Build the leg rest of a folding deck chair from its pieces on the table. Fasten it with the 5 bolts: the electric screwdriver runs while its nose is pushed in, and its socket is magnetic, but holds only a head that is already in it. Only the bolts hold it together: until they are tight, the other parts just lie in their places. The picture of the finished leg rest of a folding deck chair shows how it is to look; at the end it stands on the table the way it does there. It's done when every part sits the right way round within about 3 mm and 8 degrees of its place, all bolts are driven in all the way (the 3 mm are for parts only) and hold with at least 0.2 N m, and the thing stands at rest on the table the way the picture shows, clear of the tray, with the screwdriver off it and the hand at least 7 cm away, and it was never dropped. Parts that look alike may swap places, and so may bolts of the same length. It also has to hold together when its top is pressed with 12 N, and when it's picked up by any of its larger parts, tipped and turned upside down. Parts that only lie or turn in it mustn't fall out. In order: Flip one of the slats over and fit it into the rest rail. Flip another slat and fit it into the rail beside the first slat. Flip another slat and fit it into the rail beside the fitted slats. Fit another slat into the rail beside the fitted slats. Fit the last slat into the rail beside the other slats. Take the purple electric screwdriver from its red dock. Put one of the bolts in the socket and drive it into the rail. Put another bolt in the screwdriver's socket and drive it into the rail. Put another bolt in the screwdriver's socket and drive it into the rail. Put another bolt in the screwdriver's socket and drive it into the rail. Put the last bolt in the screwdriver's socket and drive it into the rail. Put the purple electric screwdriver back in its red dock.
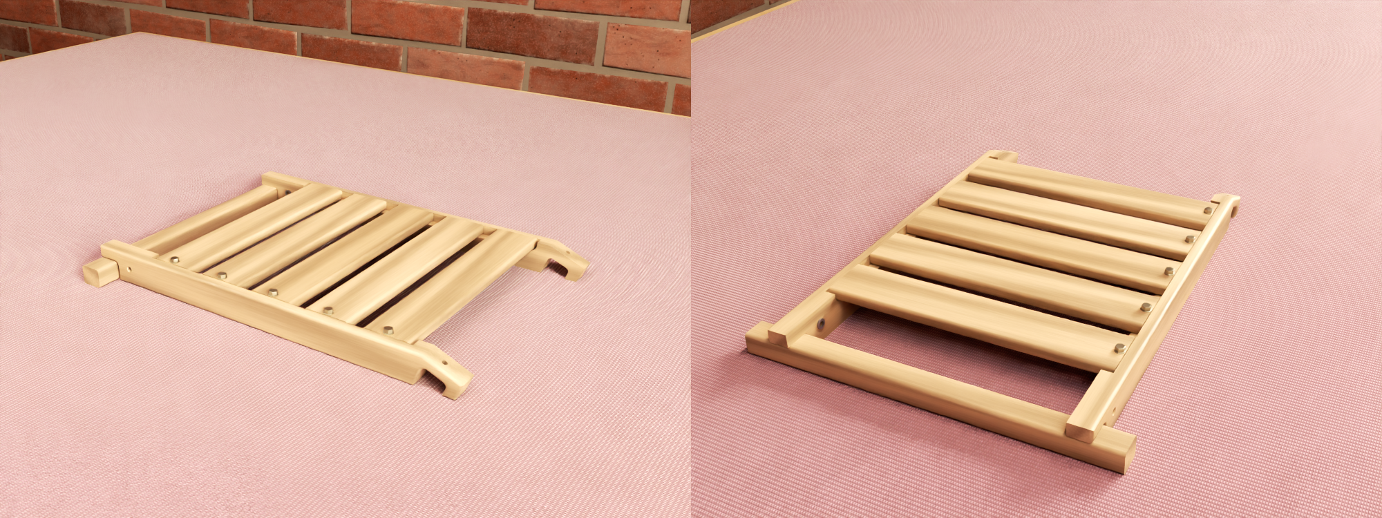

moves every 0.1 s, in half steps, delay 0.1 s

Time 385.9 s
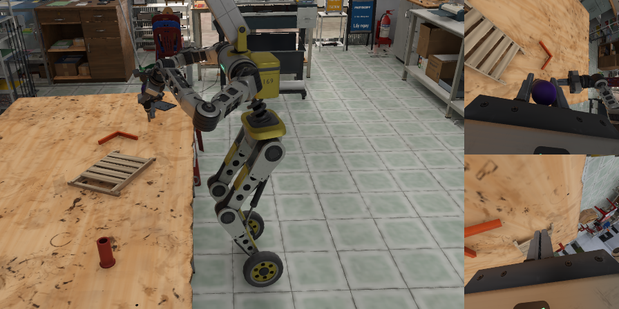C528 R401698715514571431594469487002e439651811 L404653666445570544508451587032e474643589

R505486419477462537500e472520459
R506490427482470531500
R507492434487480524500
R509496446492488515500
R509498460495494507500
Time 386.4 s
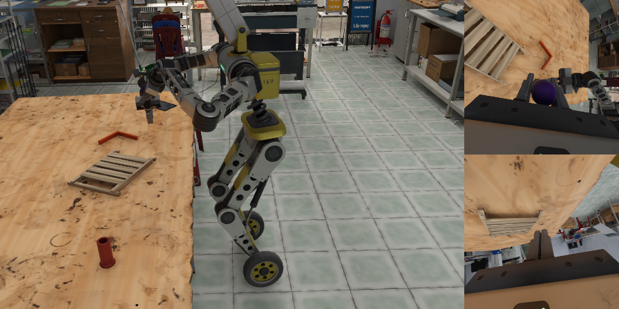C528 R403695694515562423598499519002e431657798 L404653666445570544508451587032e474644589

R507500473
R506502483
R503500490
hold
hold
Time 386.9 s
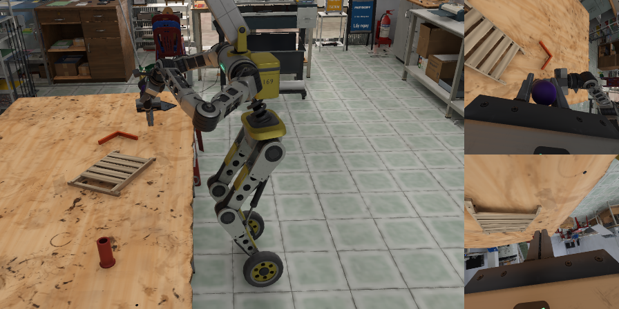C528 R404695689515562423598500520002e429658796 L404653666445570544508451587032e474644589

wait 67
R500498498
R499494496
R497490492
R497488492
R499486494
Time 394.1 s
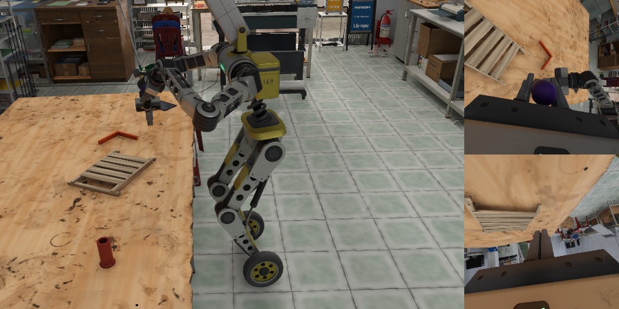C528 R404693688515562423598500520002e428657795 L404653666445570544508451587032e474644589

R499488496
R501490496
R503492494
R505488491
R503486492
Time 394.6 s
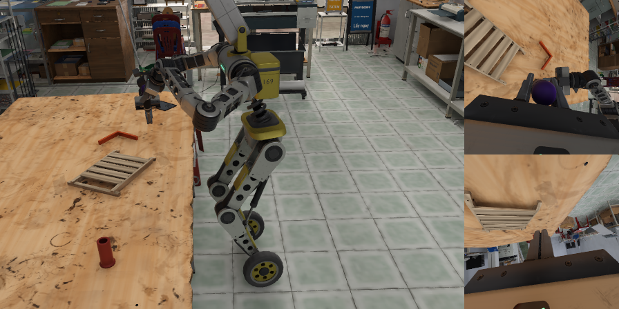C528 R404691687515562423598500519002e428656794 L404653666445571544508451587032e474643589

R503486494
R503488494
hold
hold
R502496498
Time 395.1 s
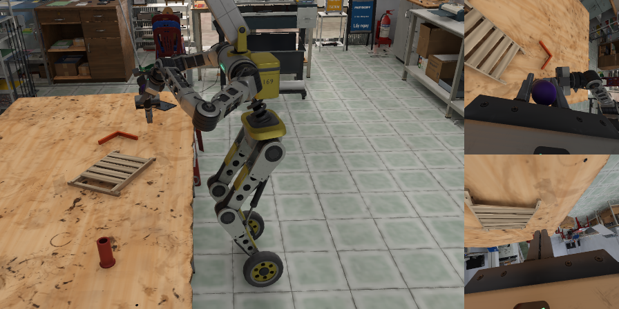C528 R404690687515563424598500519001e427656794 L404653666445571544508451587032e474643589

R502500500
R500502502
R500502502
hold
hold
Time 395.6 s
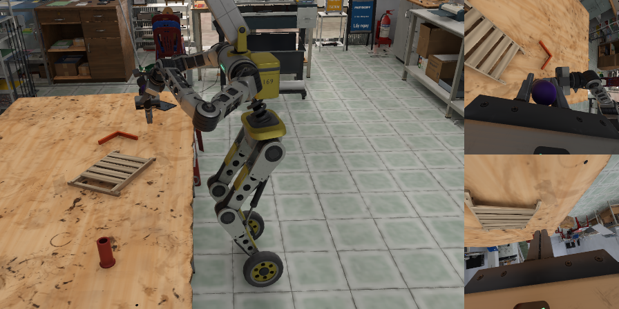C528 R404691687515562423598500520001e428656794 L404653666445571545508451587032e474643589

L500500500
hold
hold
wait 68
R502500500500500500515
hold
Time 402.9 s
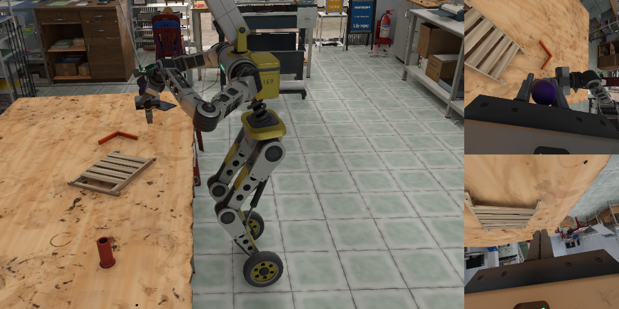C528 R404691687515562423598500520001e428656794 L404653666445571545508451587032e474644589

hold
hold
R498500502
R497498508
R496496517
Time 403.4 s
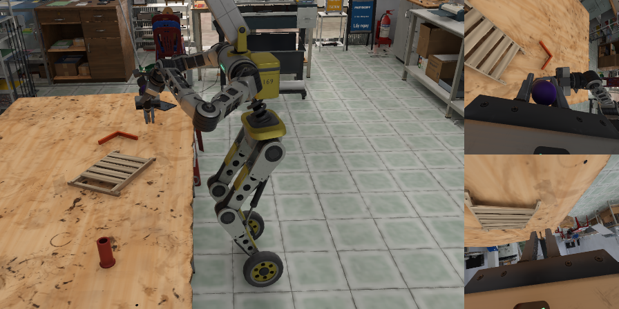C528 R404691687515562423598500520016e428656794 L404654666445570544508451587032e474644589

R497494527503504496500
R495494539507510489503 L500498498498500500500
R495496555510516485500 L499502494494500499500
R497502571515522478495 L496508488490498497500
R501510581520532469500 L493514481481498496500
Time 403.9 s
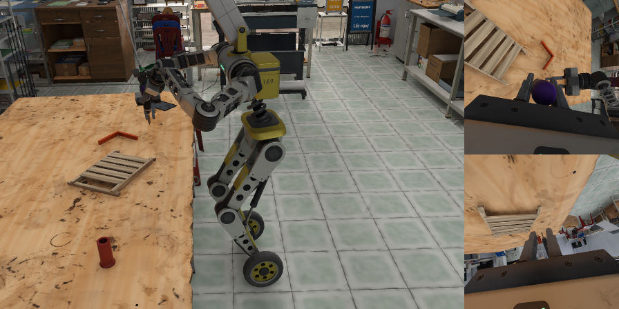C528 R403690700514566426599488508014e432653803 L404655665445573541507455589032e473643589

R502516589525540462500 L492520473473498493500
R500520593527544460500e533468548 L490526467465496493500
R500520595527548460500 L489530463460496491500
R500520595527550460500 L489534465462496491500
R500520593527552462500 L490536469469496492500
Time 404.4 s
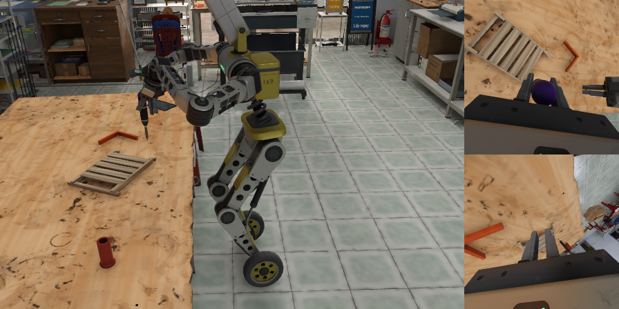C528 R403694722511577437585459466014e439647813 L401661657450585516502483598032e469640592

R500520593528552464500 L493538477475498495500
R500518595528554466500 L496536484483498496500
R498518595526556468500 L499532492492500497500
R500518595527558472500 L500524498
R500518595527558474500 L500516500
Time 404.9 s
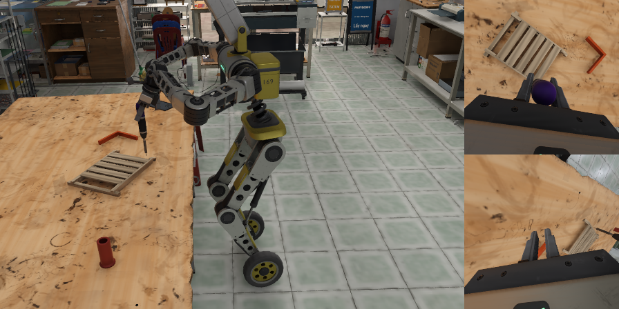C528 R403699748509587452540452422014e450642822 L400671653453588501501499600032e465641595

R502518593525560475500 L500510500
R502518593525562477500
R502518593523562479500
R502516594524562483500 L502496500
R503518596524564485500 L502496500498498500500
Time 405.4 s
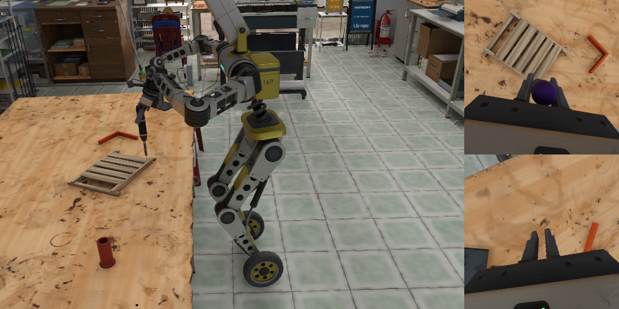C528 R404704773506595468480470407014e459639828 L400673652453588501501499600032e466642595

R502518594522564487500
R500518593523564489500 L500498500500500500500
R500518593521566491500
R500518593522564495500
R500520589520562497500
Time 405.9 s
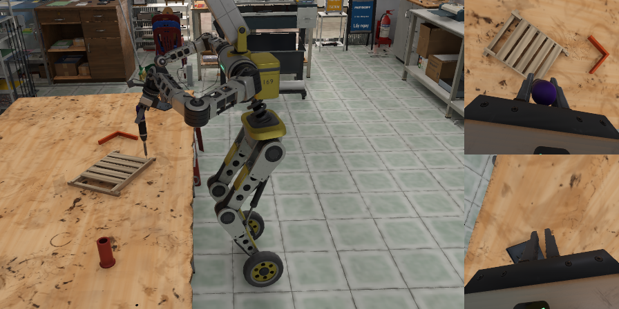C528 R404709799502599486427492432014e467637831 L400673652453588500500500600032e466642595

R500524579518554498500
R503530566514544498500
R503532550510534501500
R502530532506522501500
R500526518504512499500
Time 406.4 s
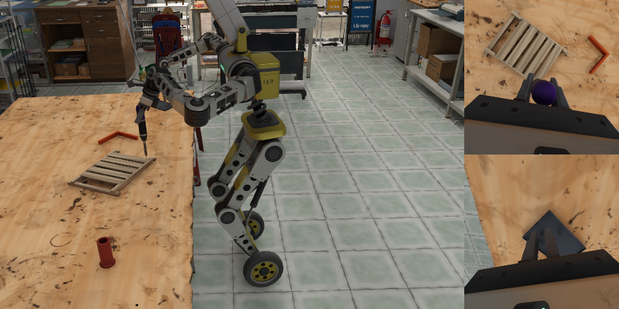C528 R404716817500600498405500468014e470636832 L400673652453588500500500600032e466642595

R501520508502504500500
R500512502
hold
hold
hold
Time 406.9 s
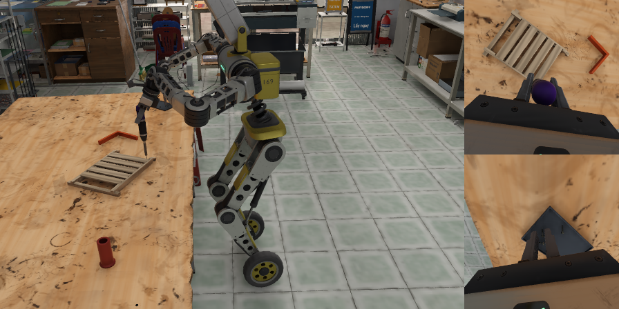C528 R404720818501600499404500471014e469637832 L400673652453588500500500600032e466642595

hold
hold
hold
hold
hold
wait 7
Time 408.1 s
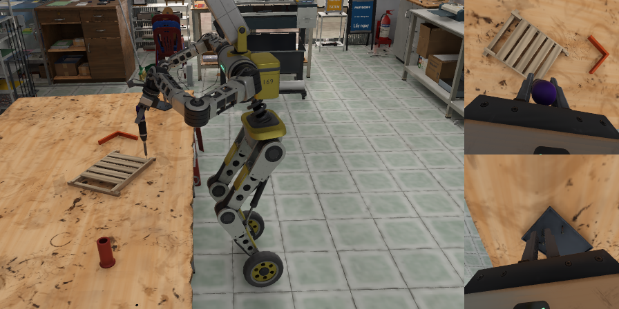C528 R404720818501600499404500471014e469637832 L400673652453588500500500600032e466642595

hold
hold
hold
hold
hold
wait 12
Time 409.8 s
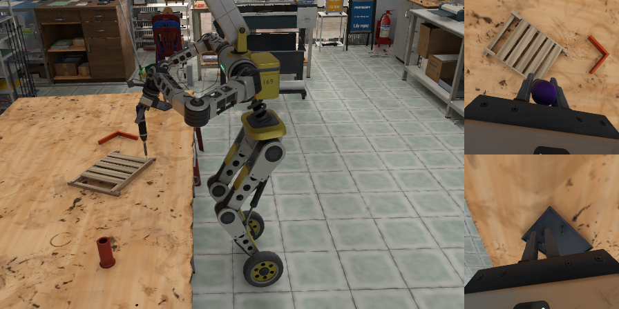C528 R404720818501600499404500471014e469637832 L400673652453588500500500600032e466642595

hold
hold
hold
hold
hold
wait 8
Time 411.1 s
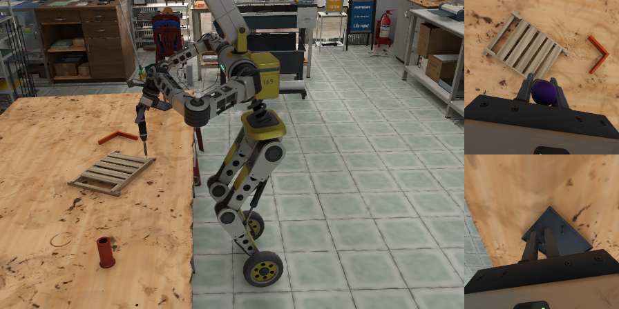C528 R404720818501600499404500471014e469637832 L400673652453588500500500600032e466642595

hold
hold
hold
hold
hold
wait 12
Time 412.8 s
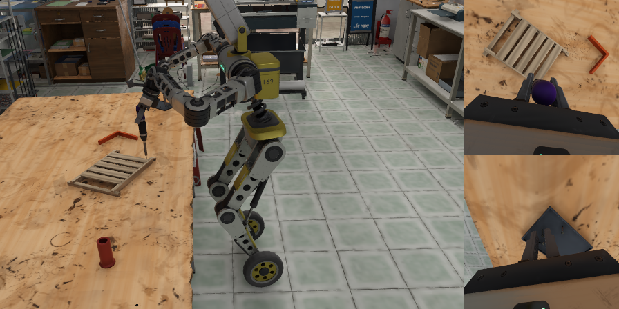C528 R404720818501600499404500471014e469637832 L400673652453588500500500600032e466642595

hold
hold
hold
hold
hold
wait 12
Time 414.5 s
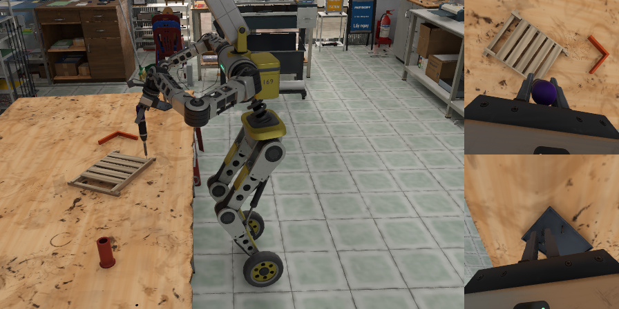C528 R404720818501600499404500471014e469637832 L400673652453588500500500600032e466642595

hold
hold
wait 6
L500500502
L500502500
L502504500
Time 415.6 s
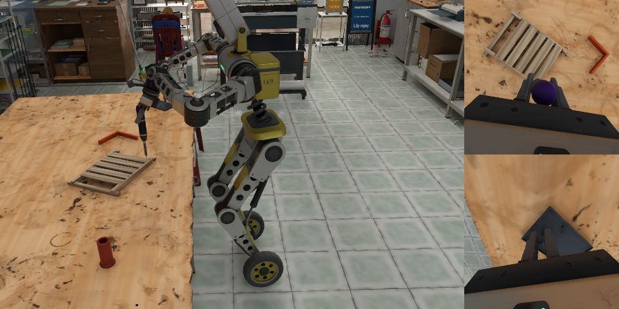C528 R404720818501600499404500471014e469637832 L400673652453588500500500600032e466642595

L502504498
L502506498
L500506498
L500506500
L500506500
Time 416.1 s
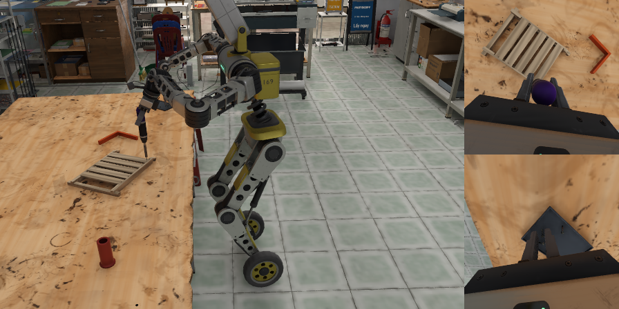C528 R404720818501600499404500471014e469637832 L400675652453588500500500600032e466643595

L502506500
L502504502
L502502502
L500502500
L500500500
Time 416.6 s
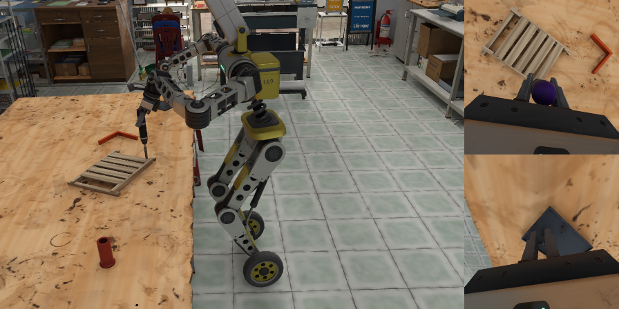C528 R404720818501600499404500471014e469637832 L400677652453588500500500600032e466644595

hold
L500498502
hold
L500500502
hold
L502500500
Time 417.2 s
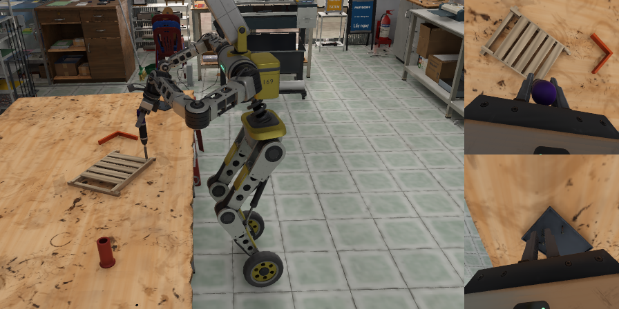C528 R404720818501600499404500471014e469637832 L400678652453588500500500600032e466644595

L502500500
hold
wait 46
L500500500
L498500500
L496502503500500498500
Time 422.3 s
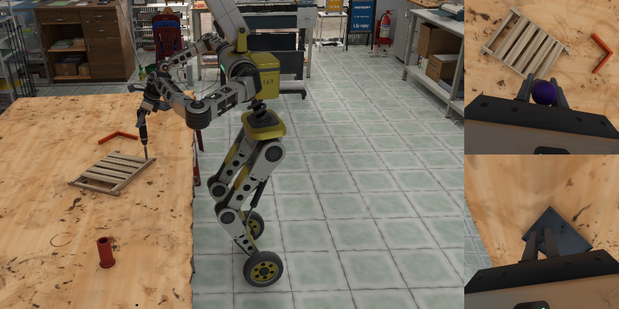C528 R404720818501600499404500471014e469637832 L400678652453588500500500600032e466644595

L494504503497500496500
L494506503497500496500
L494508501499500496500
L496510501
L498510500
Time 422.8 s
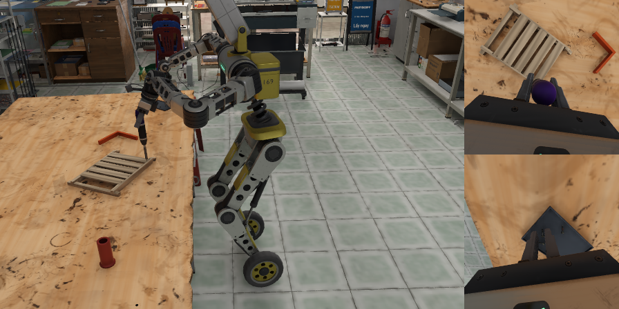C528 R404720818500600499404500471014e469637832 L398678653456590499500501600032e464644596

L500510500500500500500
R500500500
hold
L500506500
hold
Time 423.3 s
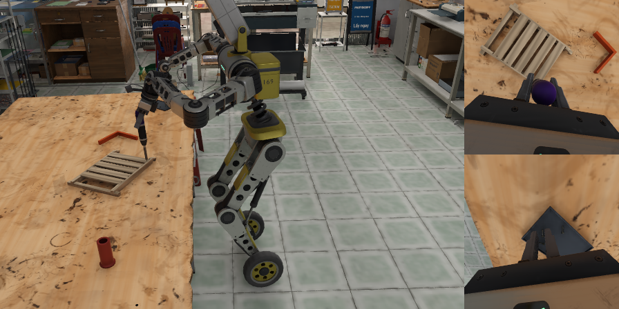C528 R404720818500600499404500471014e469637832 L398679653456590499500502600032e464644596

hold
hold
hold
L500508500
hold
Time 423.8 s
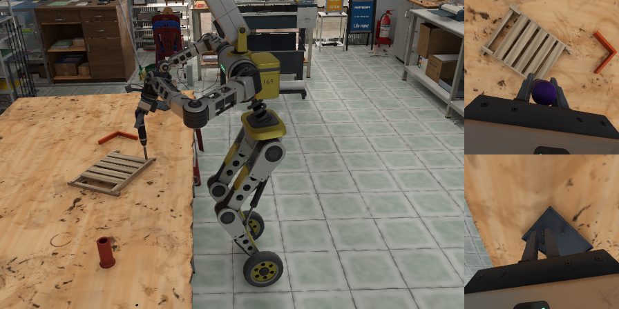C528 R404720818500600499404500471014e469637832 L398679653456590499500502600032e464644596

hold
hold
L500506500
L500502500
L500498500
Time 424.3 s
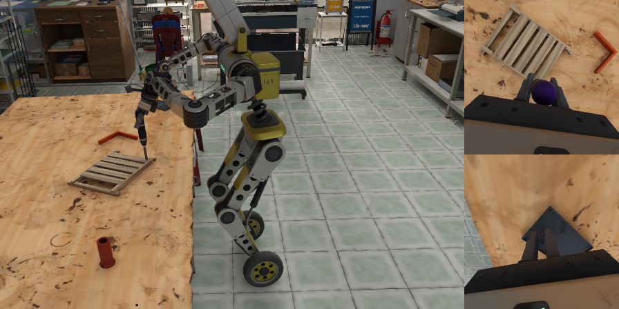C528 R404720818500600499404500471014e470637832 L398679653456590499500501600032e464644596

L498498500e500492498
L498498500
hold
L500498500
hold
hold
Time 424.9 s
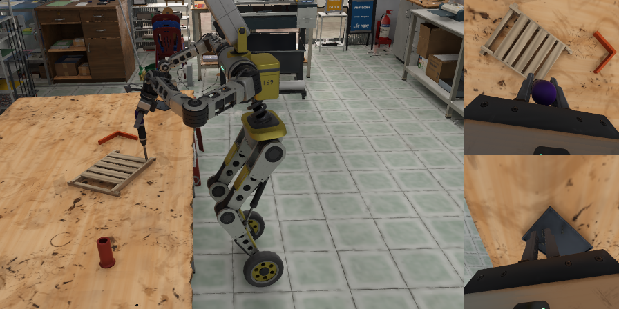C528 R404720818501600499404500471014e470638832 L398678653456590499500501600032e464643596

hold
hold
hold
hold
hold
hold
hold
hold
hold
hold
hold
hold
hold
hold
hold
hold
hold
hold
hold
L500498500500500502500
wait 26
L500504500
L498512500
L498518500
hold
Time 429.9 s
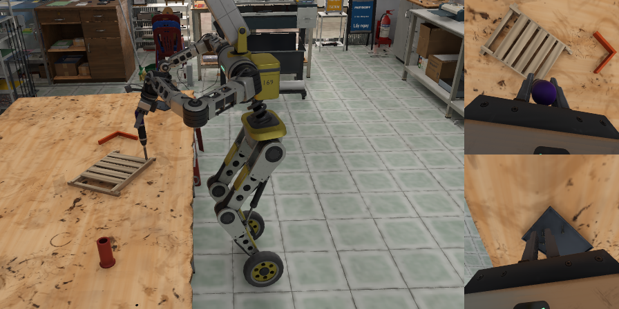C528 R404720818500600499404500471014e470637832 L398679653456590499500501600032e464643596

L496510503
hold
hold
hold
hold
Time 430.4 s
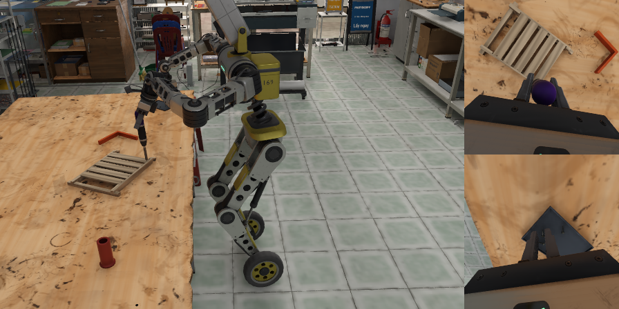C528 R404720818500600499404500471014e470638832 L398679653457590499500502600032e464643597

hold
Le503530504
hold
hold
hold
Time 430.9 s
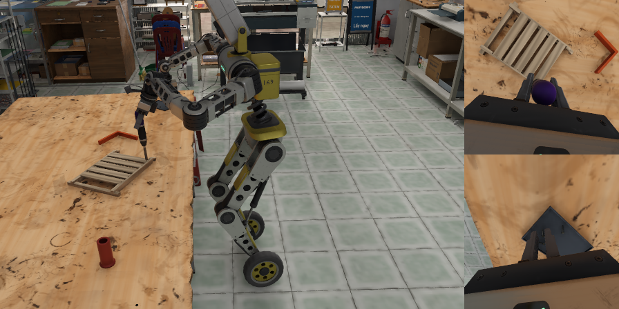C528 R404720818500600499404500471014e470637832 L398680653457590498500502600032e464647597

hold
hold
hold
hold
hold
